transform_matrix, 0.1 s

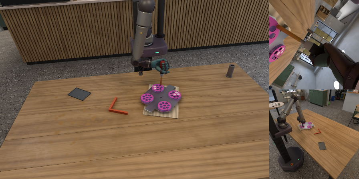R 429 118 181, 75 64 -17, -65 76 -5, 0, tips 36 62 103, 20 35 72, 5 34 71, -9 31 66, -22 31 61. Base. Camera 1455 -187 877, -78 5 -62, 10 99 -4
matrix: -0.100 -0.651 0.753 0.429 -0.149 0.758 0.635 0.118 -0.984 -0.049 -0.173 0.181; gripper: 0.000; thumb: 0.036 0.062 0.103; index: 0.020 0.035 0.072; middle: 0.005 0.034 0.071; ring: -0.009 0.031 0.066; little: -0.022 0.031 0.061
base: 0.000 0.000 0.000

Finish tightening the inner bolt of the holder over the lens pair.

matrix: -0.090 -0.651 0.754 0.429 -0.139 0.758 0.638 0.118 -0.986 -0.047 -0.159 0.192; thumb: 0.035 0.064 0.102; index: 0.021 0.047 0.057; middle: 0.006 0.044 0.058; ring: -0.010 0.041 0.052; little: -0.020 0.041 0.049
